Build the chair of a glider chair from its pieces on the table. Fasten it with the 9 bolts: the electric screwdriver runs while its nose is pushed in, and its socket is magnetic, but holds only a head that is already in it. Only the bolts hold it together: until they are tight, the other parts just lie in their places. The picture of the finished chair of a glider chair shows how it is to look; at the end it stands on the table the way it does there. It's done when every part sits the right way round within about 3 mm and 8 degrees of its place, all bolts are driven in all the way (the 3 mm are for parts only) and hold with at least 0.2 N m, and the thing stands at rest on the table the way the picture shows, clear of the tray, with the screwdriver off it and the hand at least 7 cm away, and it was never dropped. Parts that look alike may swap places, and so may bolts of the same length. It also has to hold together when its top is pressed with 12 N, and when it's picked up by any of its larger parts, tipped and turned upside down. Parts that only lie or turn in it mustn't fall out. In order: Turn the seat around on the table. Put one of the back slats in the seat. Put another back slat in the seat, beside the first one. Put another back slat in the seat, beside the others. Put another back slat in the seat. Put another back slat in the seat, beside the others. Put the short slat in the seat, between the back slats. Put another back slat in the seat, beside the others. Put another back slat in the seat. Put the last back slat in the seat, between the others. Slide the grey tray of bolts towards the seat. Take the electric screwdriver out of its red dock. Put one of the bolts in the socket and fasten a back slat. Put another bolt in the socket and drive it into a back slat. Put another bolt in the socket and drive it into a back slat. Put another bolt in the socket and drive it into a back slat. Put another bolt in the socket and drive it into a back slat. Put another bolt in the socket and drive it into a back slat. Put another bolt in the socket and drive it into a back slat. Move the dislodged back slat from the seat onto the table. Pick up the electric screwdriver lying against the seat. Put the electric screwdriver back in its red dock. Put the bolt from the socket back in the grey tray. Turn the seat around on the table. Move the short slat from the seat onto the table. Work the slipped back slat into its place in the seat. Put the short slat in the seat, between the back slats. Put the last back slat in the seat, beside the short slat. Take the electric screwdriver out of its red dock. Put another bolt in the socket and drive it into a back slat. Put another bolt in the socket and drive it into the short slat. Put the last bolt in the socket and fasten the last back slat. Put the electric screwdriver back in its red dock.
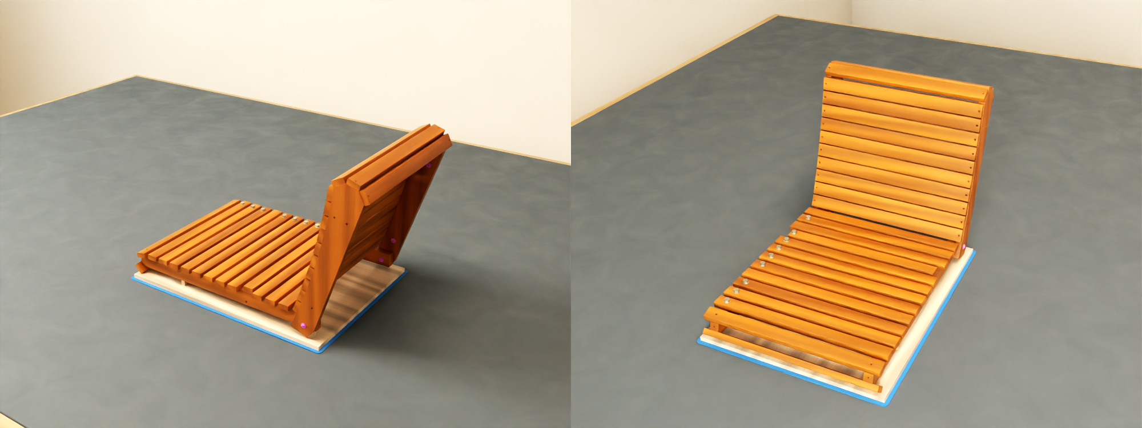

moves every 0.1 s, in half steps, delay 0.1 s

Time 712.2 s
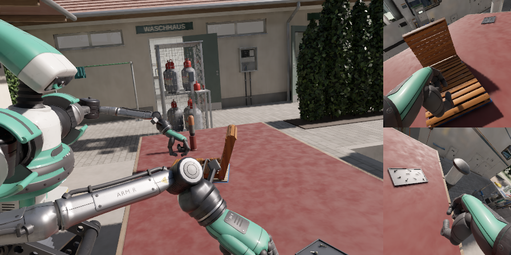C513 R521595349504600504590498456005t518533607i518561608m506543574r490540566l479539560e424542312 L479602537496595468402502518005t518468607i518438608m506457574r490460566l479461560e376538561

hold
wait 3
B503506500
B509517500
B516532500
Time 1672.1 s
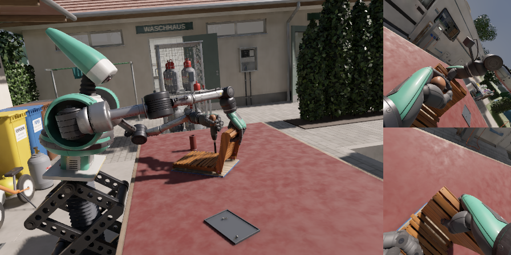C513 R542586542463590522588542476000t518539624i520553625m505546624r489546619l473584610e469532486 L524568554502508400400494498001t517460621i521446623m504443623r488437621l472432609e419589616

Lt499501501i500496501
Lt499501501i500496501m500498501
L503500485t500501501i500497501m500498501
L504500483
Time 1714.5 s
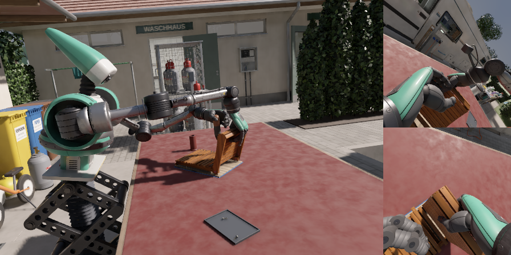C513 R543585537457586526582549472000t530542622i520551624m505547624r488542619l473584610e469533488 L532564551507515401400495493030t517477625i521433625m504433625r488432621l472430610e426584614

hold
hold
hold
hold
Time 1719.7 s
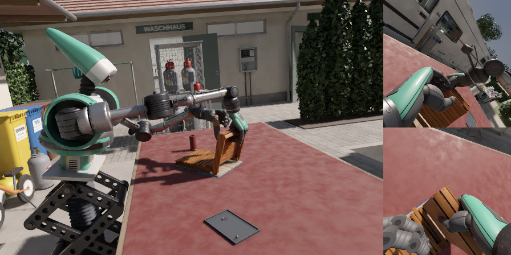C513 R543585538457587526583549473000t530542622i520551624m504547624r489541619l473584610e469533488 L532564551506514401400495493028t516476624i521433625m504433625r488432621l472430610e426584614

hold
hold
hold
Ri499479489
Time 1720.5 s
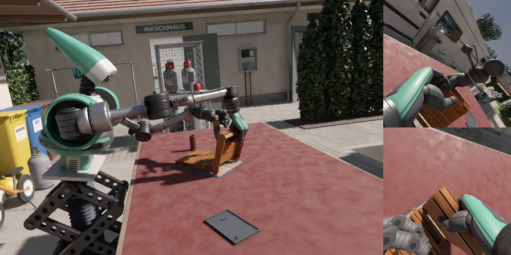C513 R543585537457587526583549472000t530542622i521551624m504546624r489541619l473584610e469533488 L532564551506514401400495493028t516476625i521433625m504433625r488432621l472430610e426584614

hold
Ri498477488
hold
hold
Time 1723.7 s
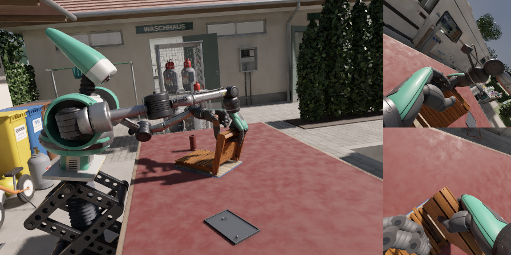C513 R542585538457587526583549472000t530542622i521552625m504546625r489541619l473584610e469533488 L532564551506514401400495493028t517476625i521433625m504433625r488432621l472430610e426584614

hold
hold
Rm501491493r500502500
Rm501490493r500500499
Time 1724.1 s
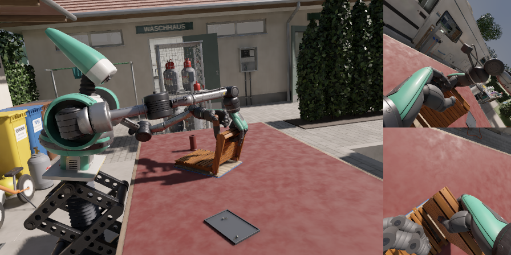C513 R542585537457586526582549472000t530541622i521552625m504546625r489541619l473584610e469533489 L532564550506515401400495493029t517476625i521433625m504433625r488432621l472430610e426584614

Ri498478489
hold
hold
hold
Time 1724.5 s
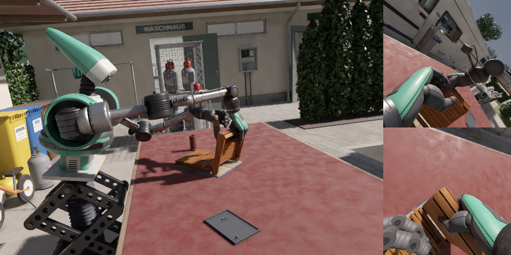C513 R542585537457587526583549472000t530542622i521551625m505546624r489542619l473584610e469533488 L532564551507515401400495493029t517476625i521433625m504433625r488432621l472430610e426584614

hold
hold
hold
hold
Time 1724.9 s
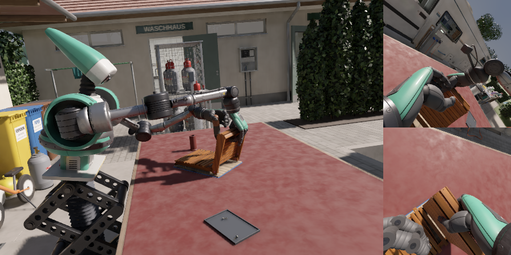C513 R542585538457586526582549472000t529541623i520552625m505547624r489542618l473584610e469533488 L532564551507514401400495493028t516476624i521433625m504433625r488432621l472430610e426584614

Rt494540476
hold
hold
hold
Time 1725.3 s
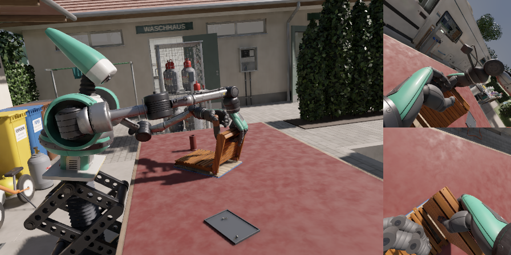C513 R542585538457586526582549472000t529541623i520552625m505547624r489542618l473584610e469533488 L532564551507514401400495493027t515475624i521433625m504433625r488432621l472430610e426584614

hold
Ri499478488
hold
hold
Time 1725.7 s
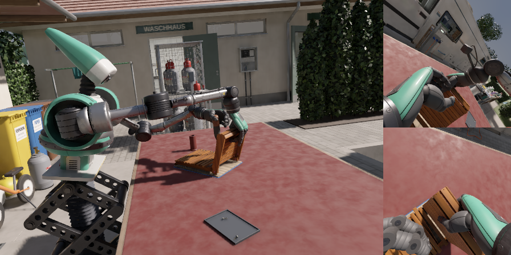C513 R542586537457586526582549472000t529541623i520551625m505547624r489542618l473584610e469533488 L532564550507514401400495493028t516475624i521433625m504433625r488432621l472430610e426584614

hold
hold
Ri499479489
hold
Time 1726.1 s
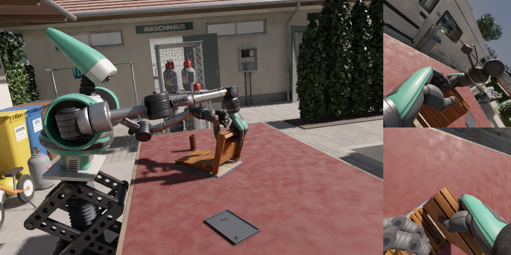C513 R543586538457587526583549472000t529541623i520551624m505547624r489542618l473584610e469533488 L532564551507514401400495493027t515475624i521433625m504433625r488432621l472430610e426584614

hold
hold
Rt493539476
hold
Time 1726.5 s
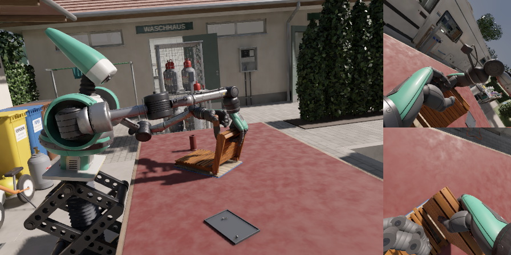C513 R543586537457587526583549472000t530542623i520551624m505547624r489542618l473584610e469533488 L532564551506514401400494493027t516475624i521433625m504433625r488432621l472430610e426584614

hold
hold
Ri498478488
hold
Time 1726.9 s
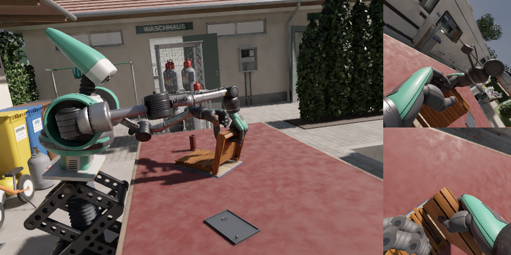C513 R543585538457587526583549472000t530541623i521552625m505547624r489542618l473584610e469533488 L532564551506514401400495493028t516475624i521433625m504433625r488432621l472430610e426584614

Ri498477488
hold
hold
hold
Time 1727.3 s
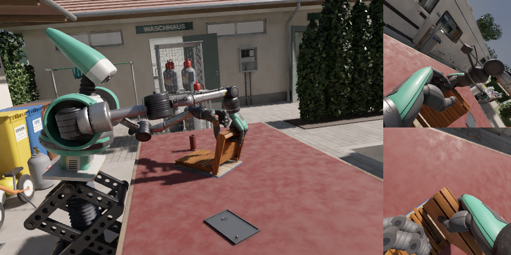C513 R543586538457587526583549472000t530542622i521552624m505547624r489542618l473584610e469533488 L532564551507514401400495493028t516476624i521433625m504433625r488432621l472430610e426584614

hold
Rt493539476i498478488
hold
hold
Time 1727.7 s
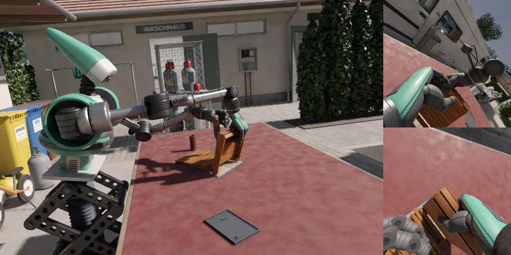C513 R543586538457586526583549472000t530541623i521551624m505547624r489542618l473584610e469533488 L532564550506514401400495493028t515475624i521433625m504433625r488432621l472430610e426584614

hold
hold
hold
hold
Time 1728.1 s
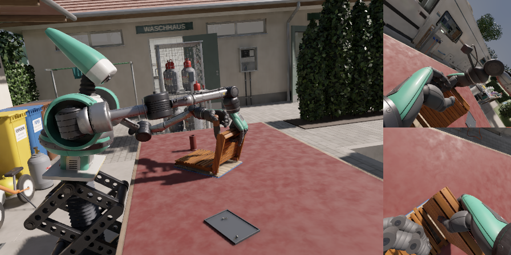C513 R543585537457587526583549472000t530542622i521552624m505547624r489542618l473584610e469533488 L532564551507514401400495493028t516475624i521433625m504433625r488432621l472430610e426584614

hold
hold
Rm500491494r500503501
Rm500489494r500500501
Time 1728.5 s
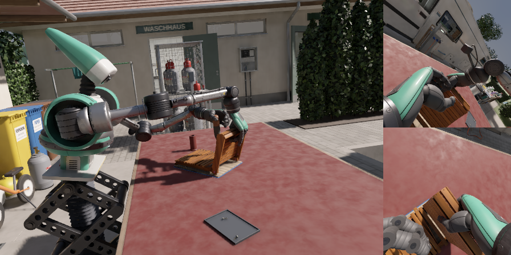C513 R542585537457586526582549472000t530542622i521552624m505547624r489542618l473584610e469533489 L532564551507514401400495493028t516476624i521433625m504433625r488432621l472430610e426584614

hold
Rr500499500
Rr500499499
hold
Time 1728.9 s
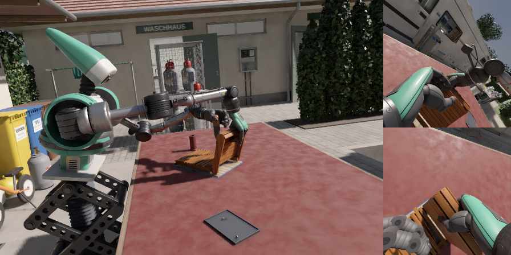C513 R542585537457587526583549472000t530542622i521551624m506547625r489542619l473584610e469533488 L532564551506514401400495493028t516476624i521433625m504433625r488432621l472430610e426584614

hold
hold
hold
hold
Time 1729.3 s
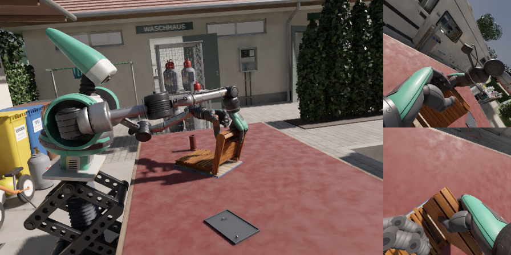C513 R543585537457587526583549472000t530542622i521552624m506547625r489541619l473584610e469533488 L532564551507514401400495493028t516475624i521433625m504433625r488432621l472430610e426584614

hold
hold
hold
hold
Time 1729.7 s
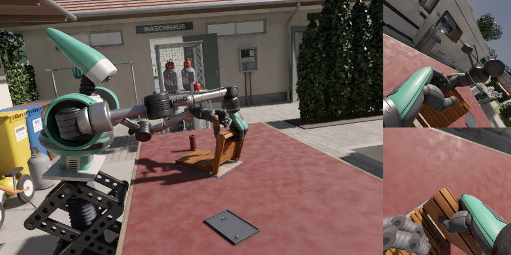C513 R543585537457586526582549472000t530541622i521552624m506547625r489541619l473584610e469533488 L532564551507514401400495493028t516476624i521433625m504433625r488432621l472430610e426584614

Rm500491494r500502500
Rm500489494r500500501
hold
Rm502491495r500500501
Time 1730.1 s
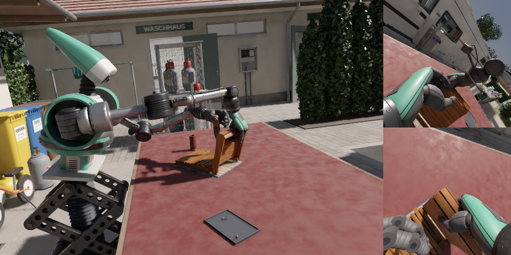C513 R542585538457586526582549472000t530542622i521552624m503545624r489542619l473584610e469533488 L532564551507514401400495493028t517476625i521433625m504433625r488432621l472430610e426584614

Rr500499499
Rm502490494
hold
Ri498479489
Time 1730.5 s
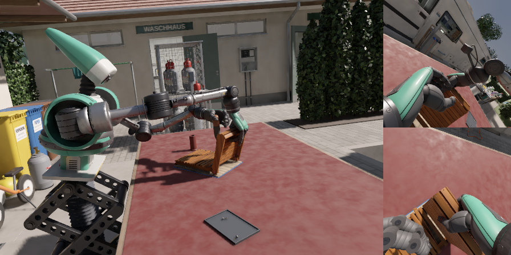C513 R542585537457586526582550472000t530541622i521551624m504546624r489541619l473584610e469533489 L532564550507514401400495493028t517476625i521433625m504433625r488432621l472430610e426584614

Ri498478489
hold
hold
Rm502491494
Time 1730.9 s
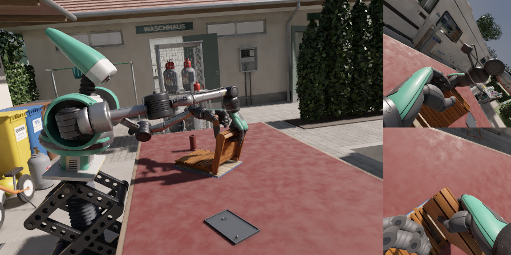C513 R542585538457587526583549472000t530542622i521552625m503545624r489541619l473584610e469533488 L532564551507515401400495493029t517476625i521433625m504433625r488432621l472430610e426584614

hold
hold
hold
Rm502490494
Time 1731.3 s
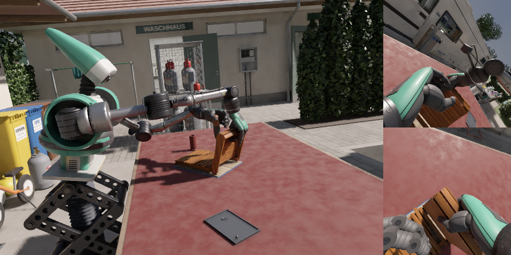C513 R542585537457586526582549472000t530541622i521552625m504546624r489541619l473584610e469533488 L532564550506515401400495493028t517476625i521433625m504433625r488432621l472430610e426584614

hold
hold
hold
hold
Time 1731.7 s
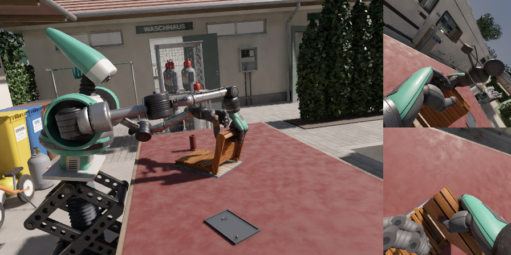C513 R542585538457586526582550472000t530541622i521552625m503546624r489541619l473584610e469533488 L532564550506515401400495493028t516476625i521433625m504433625r488432621l472430610e426584614

hold
hold
hold
hold
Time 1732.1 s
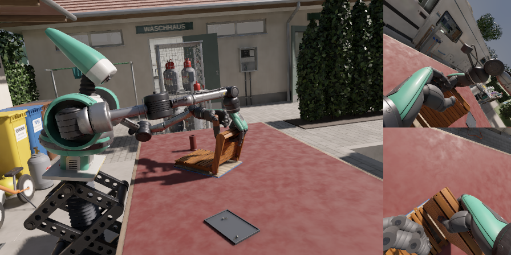C513 R542585538457586526582550472000t530542622i521552625m503546624r489541619l473584610e469533488 L532564550506515401400495493028t516476624i521433625m504433625r488432621l472430610e426584614

hold
hold
hold
hold
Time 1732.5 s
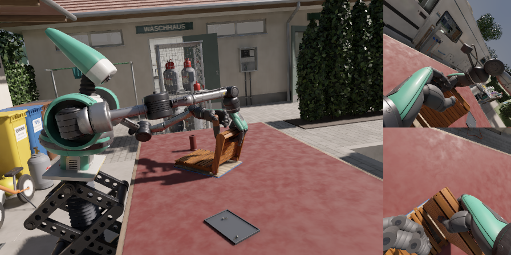C513 R542585538457586526582550472000t530542622i521552625m503546624r489541619l473584610e469533488 L532564551506515401400495493028t517476625i521433625m504433625r488432621l472430610e426584614

hold
hold
hold
hold
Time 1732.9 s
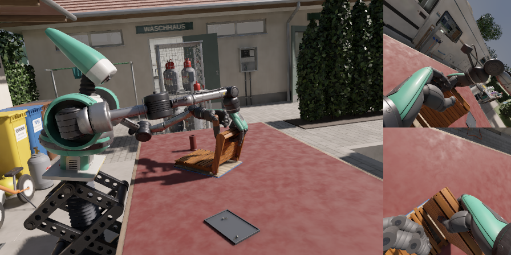C513 R542585538457586526583549472000t530542622i521552625m503545624r489541619l473584610e469533488 L532564551507515401400495493028t517476625i521433625m504433625r488432621l472430610e426584614

hold
hold
hold
Ri498479489
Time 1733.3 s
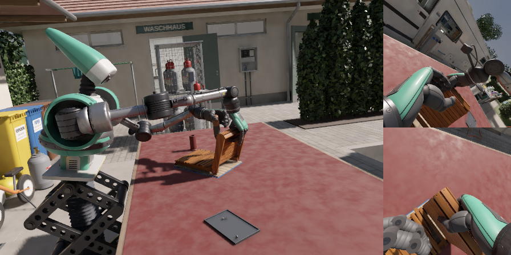C513 R542585538457586526582549472000t530542622i521551625m503545624r489541619l473584610e469533488 L532564551506515401400495493028t517476625i521433625m504433625r488432621l472430610e426584614

hold
Rm502493495r500502500
Ri498478488m502490494r500501500
Ri498477488
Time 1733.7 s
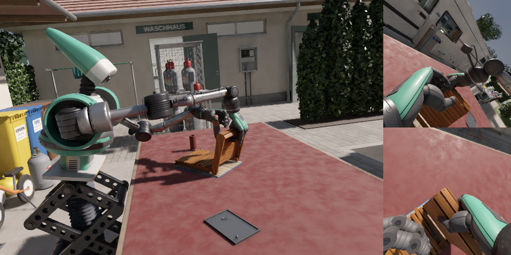C513 R542585538457586526582549472000t530542622i521552625m503545624r489542619l473584610e469533488 L532564550506515401400495493028t517476625i521433625m504433625r488432621l472430610e426584614

Ri498477488
hold
hold
hold
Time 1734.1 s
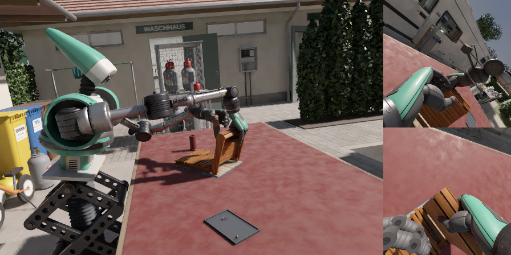C513 R542586538457587526583549472000t530542622i521552625m504546624r489542619l473584610e469533488 L532564550506514401400495493028t516476624i521433625m504433625r488432621l472430610e426584614

hold
hold
hold
hold
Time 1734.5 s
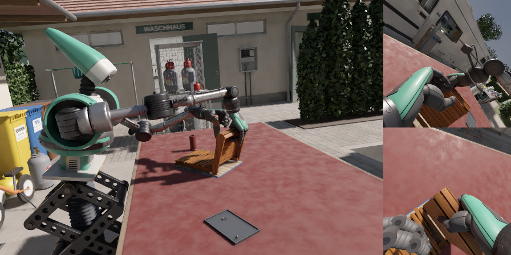C513 R542586538457586526583549472000t530542622i521552625m504546624r489542619l473584610e469533488 L532564550506514401400495493028t516476624i521433625m504433625r488432621l472430610e426584614

hold
hold
hold
hold
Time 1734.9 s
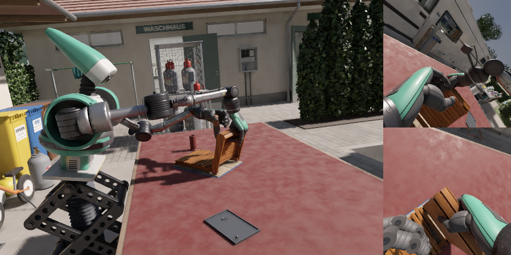C513 R542586538457586526582549472000t530542622i521552625m504546624r489542619l473584610e469533488 L532564550506514401400495493028t516476624i521433625m504433625r488432621l472430610e426584614

hold
hold
Rm501492494r500502500
Rm501490494r500500501
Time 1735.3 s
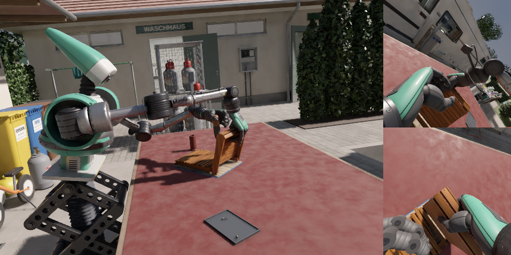C513 R542586537457586526582549472000t530542622i521551625m504546624r489542619l473584610e469533488 L532564550507514401400495493028t516476624i521433625m504433625r488432621l472430610e426584614

hold
hold
Rr500498499
Rr500499499
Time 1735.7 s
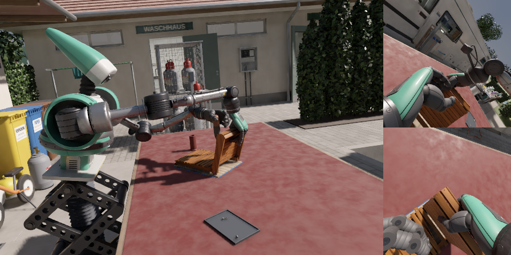C513 R542586537457586526582549472000t530542622i521552625m505547624r489543620l473584610e469533488 L532564550507514401400495493028t516476624i521433625m504433625r488432621l472430610e426584614

hold
hold
hold
hold
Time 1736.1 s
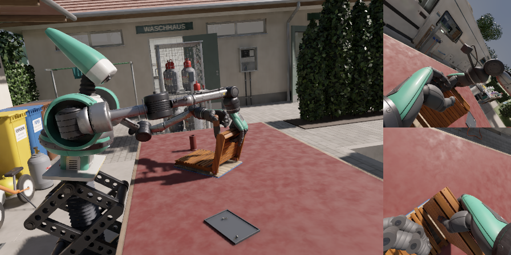C513 R542586537457586526582549472000t530542622i521552625m505547624r489542619l473584610e469533488 L532564550507514401400495493028t516476624i521433625m504433625r488432621l472430610e426584614

hold
hold
hold
hold
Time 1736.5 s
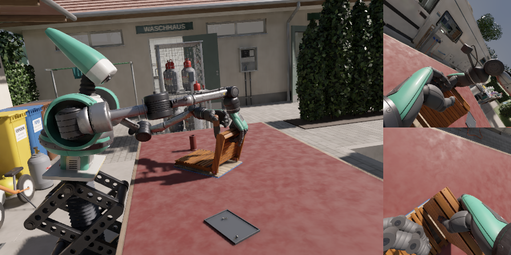C513 R542585537457586526582550472000t530542622i521552625m505547625r489542619l473584610e469533488 L532564550506514401400495493028t516475624i521433625m504433625r488432621l472430610e426584614

hold
hold
hold
hold
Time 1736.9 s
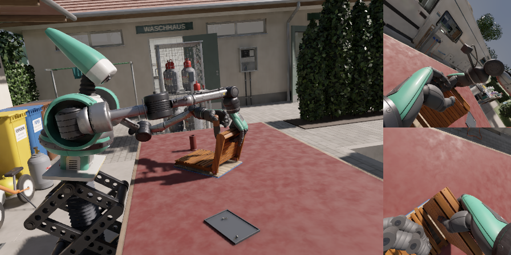C513 R543586537457587526583549472000t530542622i521551625m505547624r489542619l473584610e469533488 L532564550507514401400495493028t516476624i521433625m504433625r488432621l472430610e426584614

Rm500491494r500502500
Rm500489493r501500500
hold
Rm500489494r500500501
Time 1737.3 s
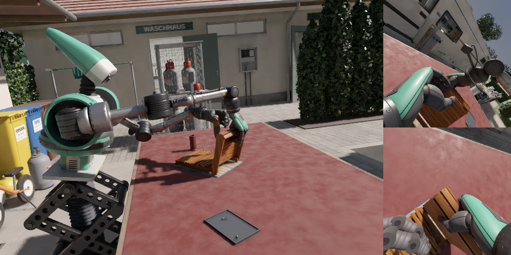C513 R542586537457586526582550472000t530542622i521551625m505547624r489543619l473584610e469533489 L532564550507514401400495493028t516476624i521433625m504433625r488432621l472430610e426584614

Rr499501500
Rr499500500
hold
hold
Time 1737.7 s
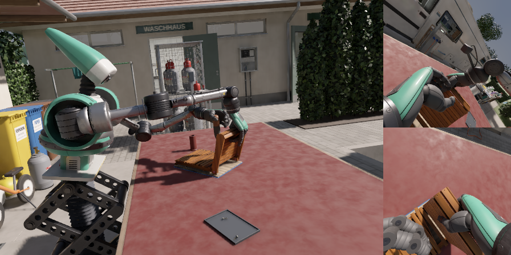C513 R542586538457586526582549472000t530541622i521552625m504546624r488543619l473584610e469533488 L532564551506514401400495493028t516475624i521433625m504433625r488432621l472430610e426584614

hold
hold
hold
hold
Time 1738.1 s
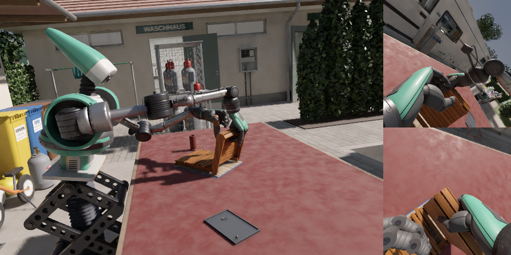C513 R542586538457586526583549472000t530542622i521551625m504546624r488542619l473584610e469533488 L532564550506514401400495493028t516476624i521433625m504433625r488432621l472430610e426584614

hold
hold
hold
hold
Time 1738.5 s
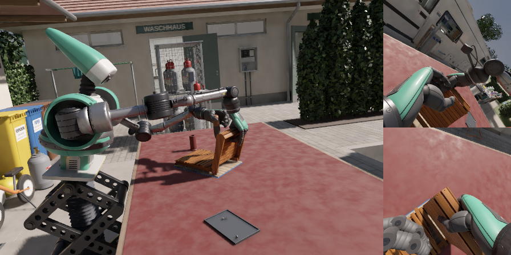C513 R542586537457586526582549472000t530542622i521551625m504546624r488542619l473584610e469533488 L532564550507514401400495493027t516475624i521433625m504433625r488432621l472430610e426584614

hold
hold
Rt493539477
hold
